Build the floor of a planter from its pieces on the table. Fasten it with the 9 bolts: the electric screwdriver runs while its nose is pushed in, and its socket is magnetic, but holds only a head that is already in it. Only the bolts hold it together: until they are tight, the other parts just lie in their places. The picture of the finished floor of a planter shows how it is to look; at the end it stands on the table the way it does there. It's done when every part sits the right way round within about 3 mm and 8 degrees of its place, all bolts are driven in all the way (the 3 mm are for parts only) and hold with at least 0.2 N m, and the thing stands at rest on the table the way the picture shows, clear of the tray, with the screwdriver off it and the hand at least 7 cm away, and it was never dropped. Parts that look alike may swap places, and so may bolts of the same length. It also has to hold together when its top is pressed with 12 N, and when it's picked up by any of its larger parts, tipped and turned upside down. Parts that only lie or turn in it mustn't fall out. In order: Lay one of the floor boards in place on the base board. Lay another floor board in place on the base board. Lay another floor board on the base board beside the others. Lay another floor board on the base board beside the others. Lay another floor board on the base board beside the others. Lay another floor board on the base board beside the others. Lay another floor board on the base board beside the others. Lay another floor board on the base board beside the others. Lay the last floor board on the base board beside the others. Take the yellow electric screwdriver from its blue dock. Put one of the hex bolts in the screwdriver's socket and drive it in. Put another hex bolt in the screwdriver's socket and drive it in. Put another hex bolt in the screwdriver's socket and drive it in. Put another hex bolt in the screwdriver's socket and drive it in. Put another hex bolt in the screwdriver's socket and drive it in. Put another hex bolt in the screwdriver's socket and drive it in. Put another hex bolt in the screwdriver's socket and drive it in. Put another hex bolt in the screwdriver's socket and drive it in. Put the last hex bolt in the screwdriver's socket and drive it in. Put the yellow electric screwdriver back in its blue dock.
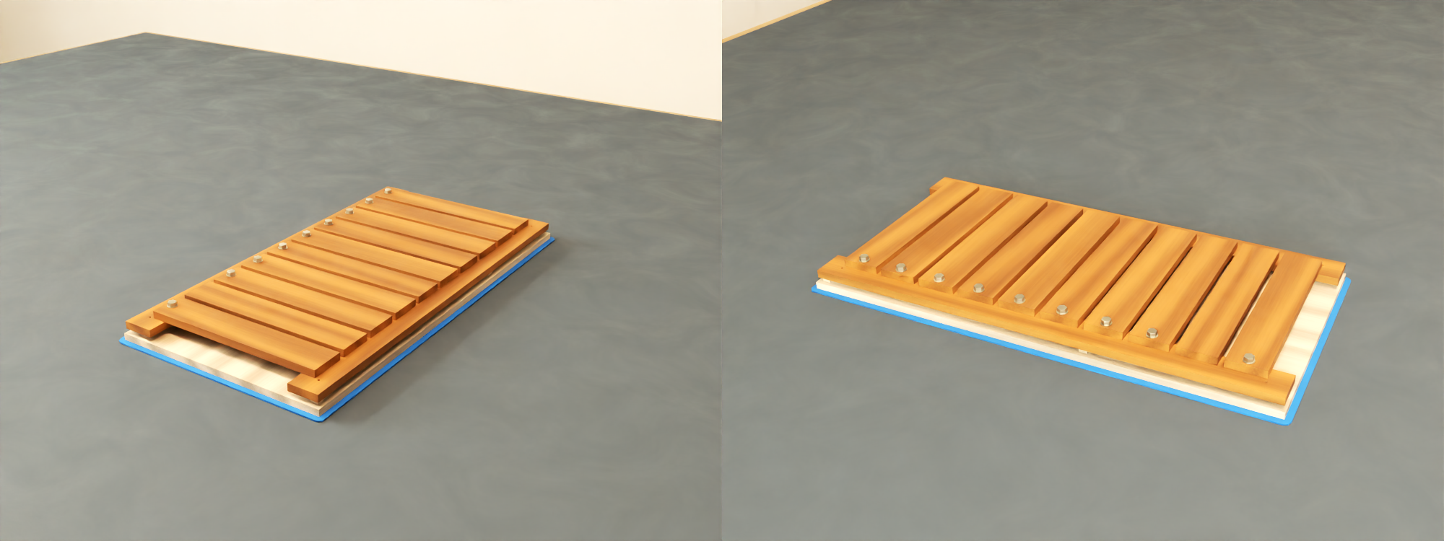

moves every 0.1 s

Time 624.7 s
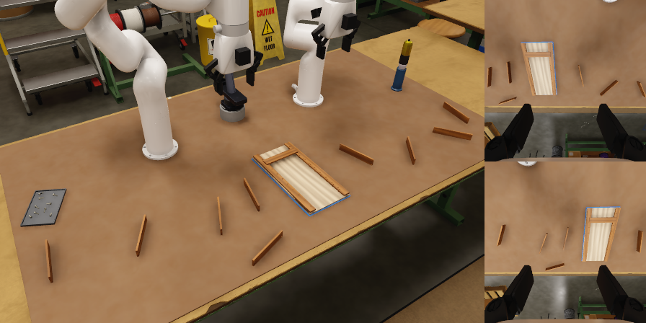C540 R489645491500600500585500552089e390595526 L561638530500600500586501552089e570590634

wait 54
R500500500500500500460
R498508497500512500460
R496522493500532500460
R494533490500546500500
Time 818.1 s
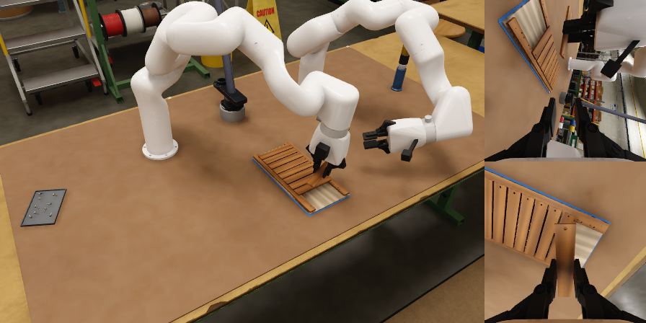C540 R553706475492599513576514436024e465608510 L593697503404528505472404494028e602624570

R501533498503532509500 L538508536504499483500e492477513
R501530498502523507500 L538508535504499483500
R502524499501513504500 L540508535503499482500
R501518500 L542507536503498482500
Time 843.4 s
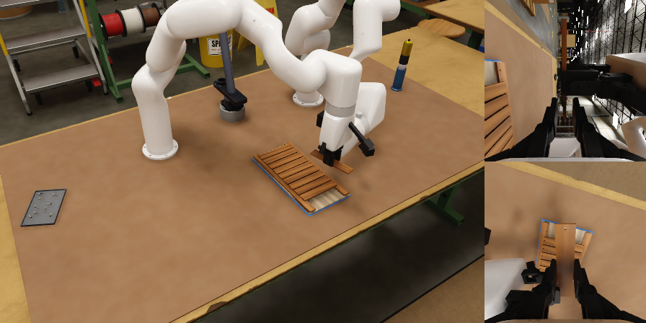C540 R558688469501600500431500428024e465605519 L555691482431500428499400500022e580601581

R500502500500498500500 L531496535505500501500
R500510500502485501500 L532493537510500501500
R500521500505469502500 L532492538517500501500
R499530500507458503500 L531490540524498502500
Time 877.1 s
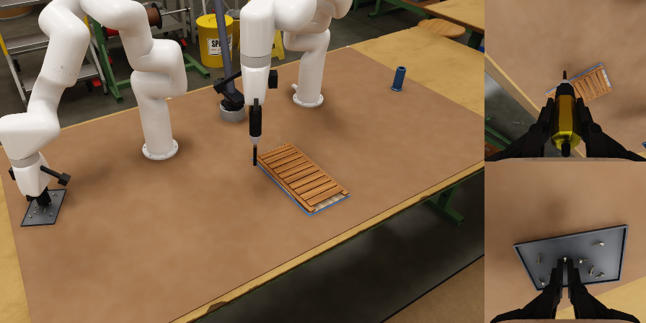C540 R344725463500600500492500400007e410595503 L503658478501600501498499600033e552606571

R499502500
hold
R500501501
hold
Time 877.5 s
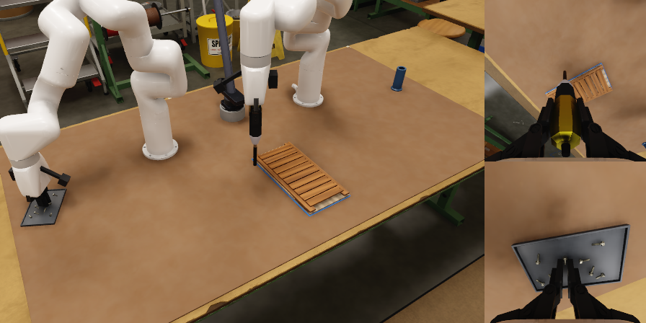C540 R343726464500600500492500400007e410595503 L503658478501600501498499600033e552606571

R500501501
hold
hold
hold
hold
hold
hold
hold
hold
hold
hold
hold
R500501500
hold
R500502500
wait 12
R499501500
hold
hold
hold
hold
hold
hold
hold
hold
hold
hold
R500501500500500500495
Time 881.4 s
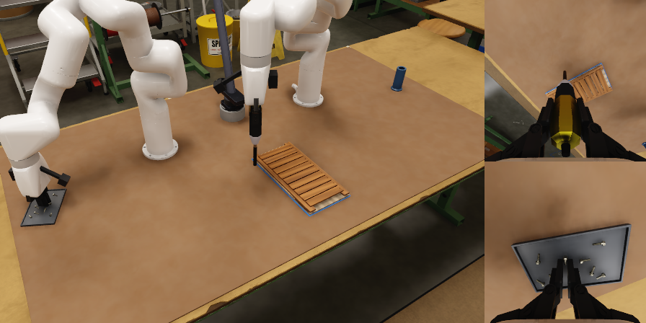C540 R343726464500600500492500400007e410596502 L503658478501600501498499600033e552606571

hold
hold
hold
hold
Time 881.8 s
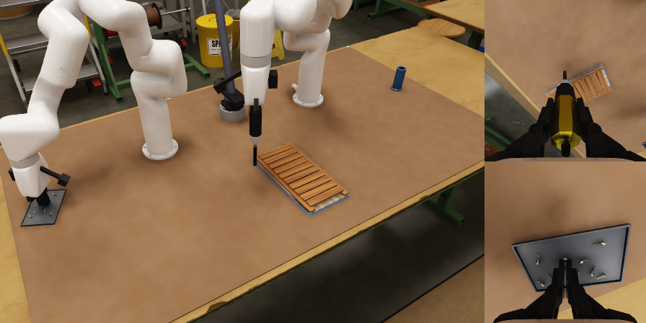C540 R343726464500600500492500400002e410596502 L503658478501600501498499600033e552606571

hold
hold
hold
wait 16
R500495501
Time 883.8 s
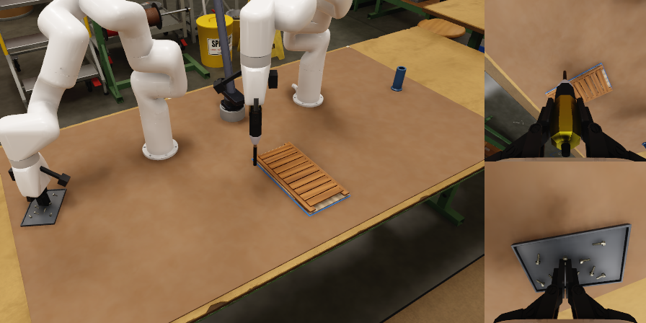C540 R343726464500600500492500400002e410596502 L503659478501600501498499600033e552606571

R501486501
R500469499
R501456498
R507451495501498499500
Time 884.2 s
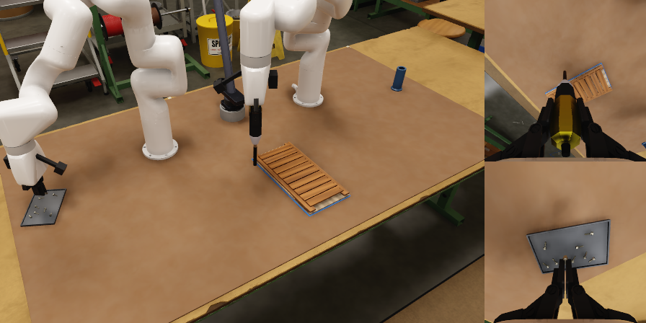C540 R344712463500600500492500400002e411591514 L503659478501600501498499600033e552607570

R518456490504496497500
R531469483508493494500
R541481478510491492500
R549493475512490491500
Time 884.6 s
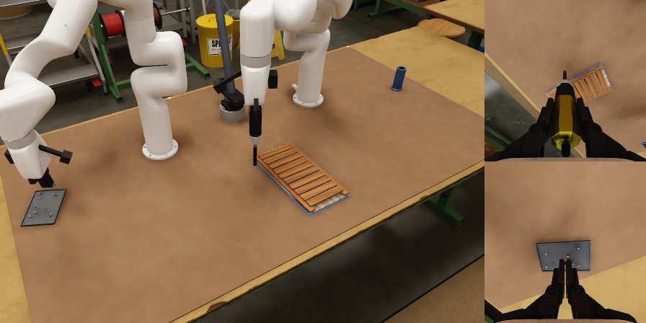C540 R358701456507599510503510401002e412589524 L503659478501600501498499600033e552606570

R551500475511490491500
R554502473511489489500
R551503474510490489500
R552503474509490488500
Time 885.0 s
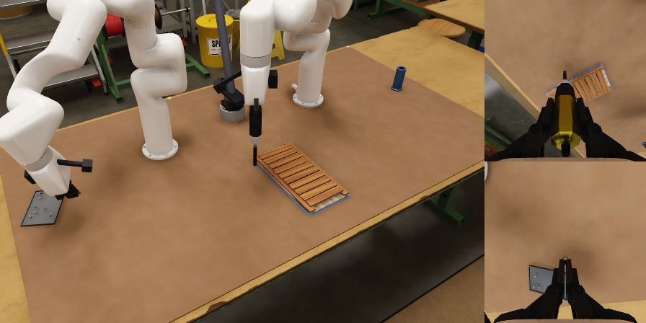C540 R379701446518594527520524405002e417592511 L503658478501600501498499600033e552606571

R553504477509490487500
R553503480509491487500e515514467
R554502484509491486500
R552502487508491486500
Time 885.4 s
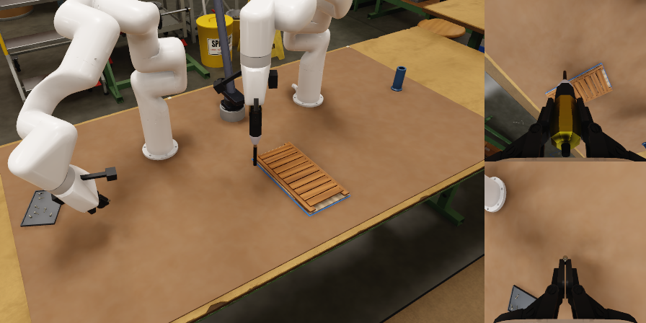C540 R399702439528587541536530411002e423597498 L503659478501600501498499600033e552606571

R552504490508491485500
R556506493509491485500
R553506498508492485500
R554505502508492484500
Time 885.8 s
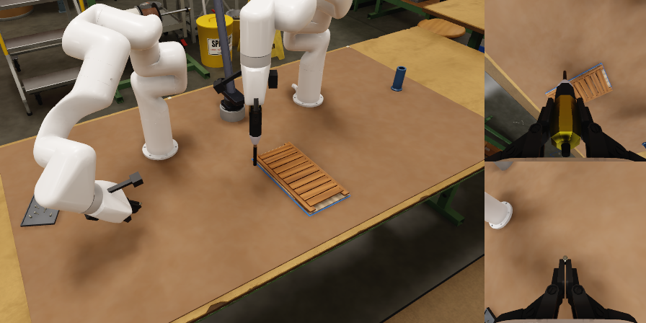C540 R424704437540572556555530422002e426603488 L503658478501600501498499600033e552606571

R556505506508492484500
R553504508507493485500
R553504511507493485500e511513488
R553503516507493485500
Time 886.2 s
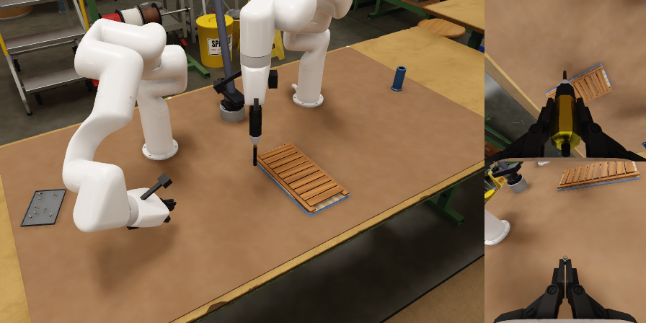C540 R447706441547556569570525433002e430609482 L503658478501600501498499600033e552606571

R552502518507494485500
R552502521506495485500
R553504524506495485500
R552503522506496484500
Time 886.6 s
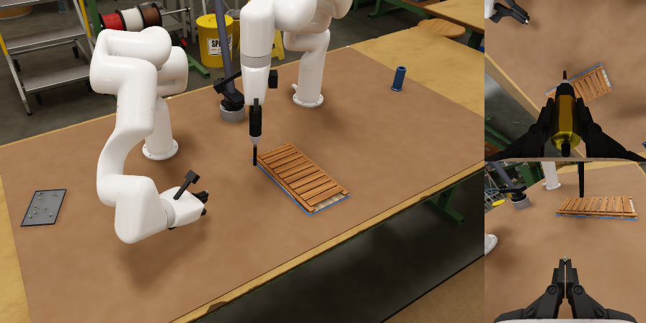C540 R467707449550541576578516440002e434612480 L503658478501600501498499600033e552606571

R551503522506497484500e513512492
R546501520505498485500
R542501521504499487500
R537503525504499490500
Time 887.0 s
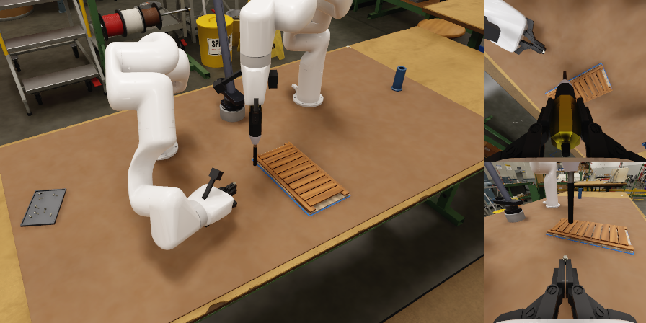C540 R489708460554521581583502444002e438617477 L503659478501600501498499600033e552606571

R532501526502500494500
R526500524
R520500522
R512500514500500500500
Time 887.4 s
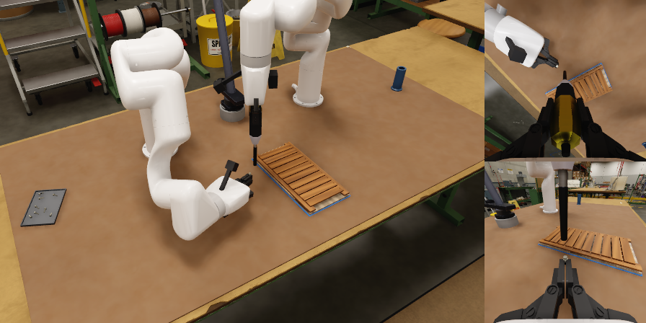C540 R499708470555518582583500444002e441615480 L503658478501600501498499600033e552606570

hold
hold
hold
R500500500
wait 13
L500499500500496500500
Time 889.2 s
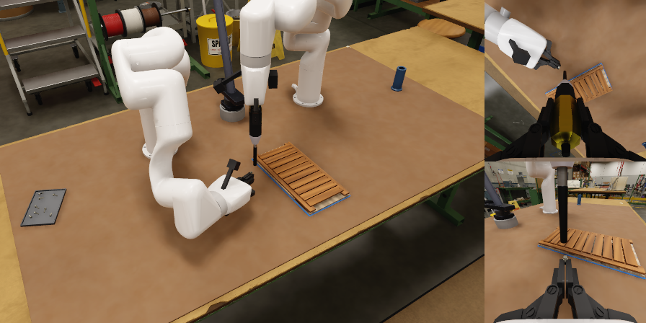C540 R499709470555518582583500444002e442615480 L503659478501600501498499600033e552606571

L500499500500482500500
L500499500500469500500
L500499500500460500500
L500499500500457500500
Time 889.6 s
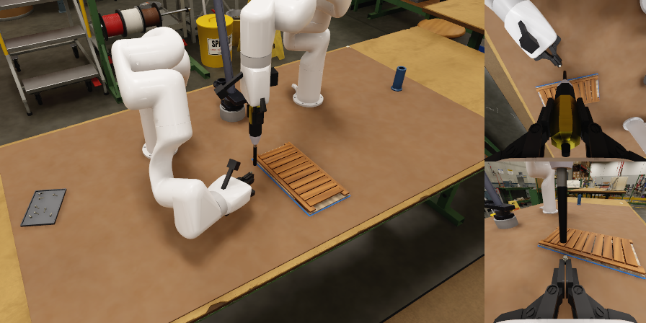C540 R499709470555518582583500444002e442615480 L503659478500600501467499594033e551606571

L500500500500455500500
L500499500500456500500
L500500501500459500500
R501500502 L500499501500466500500
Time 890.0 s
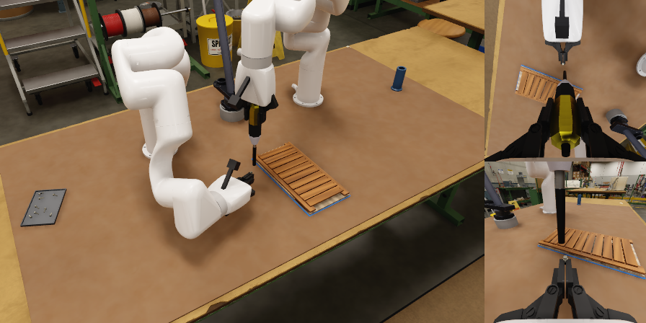C540 R499709470555518582583500444002e442615480 L503659478499600502413498549033e550606572

R503500507 L501499500500481500500
R505500511
R506501513
R505502510
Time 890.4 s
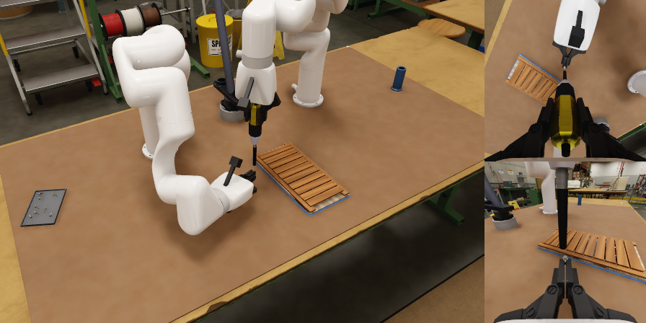C540 R501709474555518582583500444002e442613482 L503659478499600502406498534033e550605572

R503501506
R501499501
hold
hold
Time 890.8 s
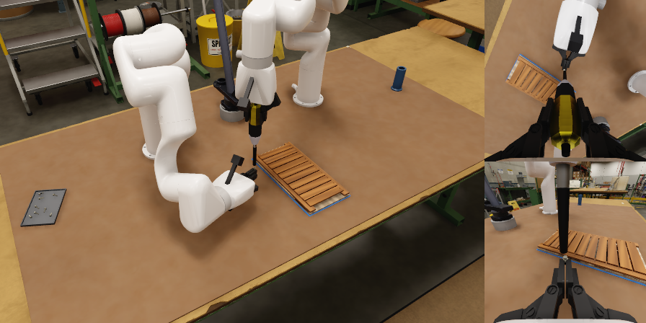C540 R502709475555518582583500444002e443613482 L503659478499600502406498534033e550605572

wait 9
R500498501
R499495502
R499493502
R499494501
